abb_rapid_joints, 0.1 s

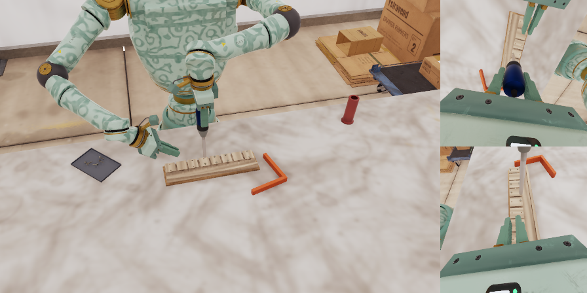R joints 56 47 -73 93 125 -56 116, 464 -110 843, 0 78 -62, 98 11 13, 10. L joints 101 7 -95 82 127 -104 17, 486 -17 986, 0 0 -100, -100 -1 0, 37. Torso joints 317. Base. Camera 1365 -165 1711, -71 16 -69, 22 98 0
T_ROB_R: MoveAbsJ [56.4,47.2,-72.7,93.4,124.9,-55.8,115.6], vmax, fine, tool0;
T_ROB_R: g_MoveTo 9.7;
T_ROB_L: MoveAbsJ [101.4,7.3,-95.0,82.2,126.7,-103.8,17.4], vmax, fine, tool0;
T_ROB_L: g_MoveTo 37.1;
Set_torso [316.6];
Set_base [0.0,0.0,0.0];

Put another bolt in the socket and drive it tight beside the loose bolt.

T_ROB_R: MoveAbsJ [55.7,51.3,-70.7,97.5,119.9,-60.6,99.9], vmax, fine, tool0;
T_ROB_R: g_MoveTo 9.6;
T_ROB_L: MoveAbsJ [101.5,7.4,-95.0,82.3,126.7,-103.8,17.5], vmax, fine, tool0;
T_ROB_L: g_MoveTo 27.0;
Set_base [0.0,0.1,0.0];
